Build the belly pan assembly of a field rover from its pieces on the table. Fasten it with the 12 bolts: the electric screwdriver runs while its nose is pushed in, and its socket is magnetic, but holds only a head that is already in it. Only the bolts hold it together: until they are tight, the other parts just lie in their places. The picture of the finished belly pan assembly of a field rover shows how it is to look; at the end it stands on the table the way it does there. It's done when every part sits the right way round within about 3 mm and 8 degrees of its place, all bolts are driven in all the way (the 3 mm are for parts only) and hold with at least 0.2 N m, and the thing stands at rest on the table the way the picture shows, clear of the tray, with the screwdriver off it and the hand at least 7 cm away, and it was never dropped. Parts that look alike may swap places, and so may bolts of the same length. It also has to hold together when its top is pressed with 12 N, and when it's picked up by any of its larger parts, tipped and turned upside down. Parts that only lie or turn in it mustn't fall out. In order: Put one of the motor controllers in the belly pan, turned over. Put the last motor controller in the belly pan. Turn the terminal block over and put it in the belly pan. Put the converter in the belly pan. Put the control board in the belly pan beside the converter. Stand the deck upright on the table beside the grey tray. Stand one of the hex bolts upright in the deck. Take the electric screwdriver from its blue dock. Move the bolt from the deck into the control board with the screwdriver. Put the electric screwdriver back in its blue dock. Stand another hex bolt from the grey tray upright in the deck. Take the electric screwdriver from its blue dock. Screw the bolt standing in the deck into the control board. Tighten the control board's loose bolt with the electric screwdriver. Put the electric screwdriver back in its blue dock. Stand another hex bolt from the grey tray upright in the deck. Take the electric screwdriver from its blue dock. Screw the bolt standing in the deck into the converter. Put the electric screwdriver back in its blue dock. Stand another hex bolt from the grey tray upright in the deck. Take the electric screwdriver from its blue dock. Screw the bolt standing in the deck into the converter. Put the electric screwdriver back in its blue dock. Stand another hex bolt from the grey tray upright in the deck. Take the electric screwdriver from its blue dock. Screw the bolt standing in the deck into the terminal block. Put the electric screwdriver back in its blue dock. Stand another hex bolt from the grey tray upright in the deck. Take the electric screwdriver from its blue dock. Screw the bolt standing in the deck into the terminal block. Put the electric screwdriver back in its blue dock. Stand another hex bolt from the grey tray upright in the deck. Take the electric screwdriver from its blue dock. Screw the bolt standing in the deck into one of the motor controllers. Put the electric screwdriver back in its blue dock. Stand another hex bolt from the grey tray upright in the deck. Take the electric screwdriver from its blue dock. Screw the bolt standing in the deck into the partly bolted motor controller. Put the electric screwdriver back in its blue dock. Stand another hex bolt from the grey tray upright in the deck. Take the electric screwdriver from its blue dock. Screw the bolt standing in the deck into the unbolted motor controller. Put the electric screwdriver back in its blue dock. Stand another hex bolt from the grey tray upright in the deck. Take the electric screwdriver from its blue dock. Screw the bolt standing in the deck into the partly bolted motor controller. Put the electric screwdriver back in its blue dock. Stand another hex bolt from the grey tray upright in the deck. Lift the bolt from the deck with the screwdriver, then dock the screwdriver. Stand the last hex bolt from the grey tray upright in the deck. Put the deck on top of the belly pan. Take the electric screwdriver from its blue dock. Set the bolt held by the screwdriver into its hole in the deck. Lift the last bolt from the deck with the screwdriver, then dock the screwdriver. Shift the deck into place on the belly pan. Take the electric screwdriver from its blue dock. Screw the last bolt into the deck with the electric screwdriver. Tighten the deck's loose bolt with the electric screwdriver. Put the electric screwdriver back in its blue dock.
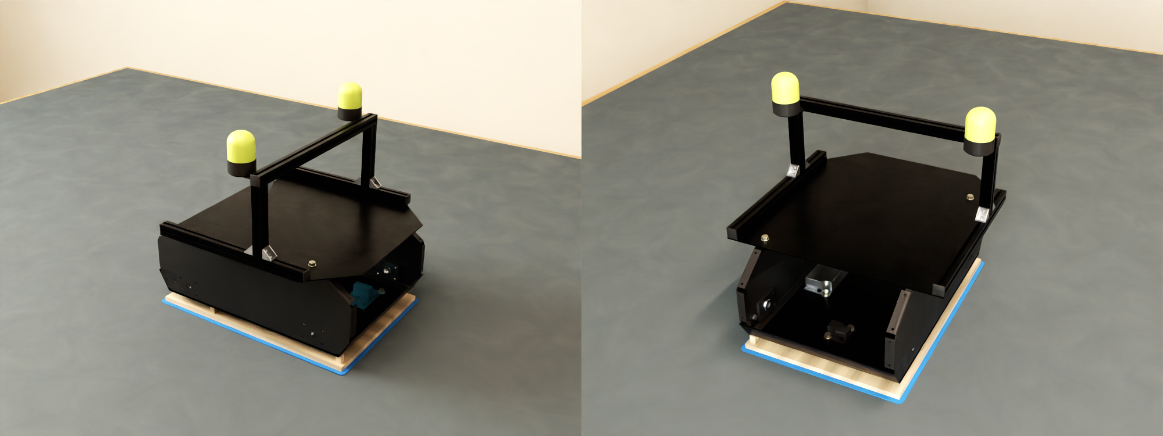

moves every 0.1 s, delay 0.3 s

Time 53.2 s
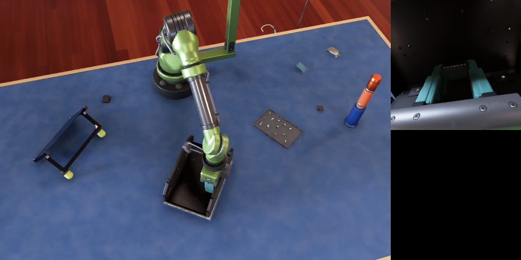C555 R513766384501600500536499593043e490660441

hold
R500500500
R500492500
R500482500
R500476500
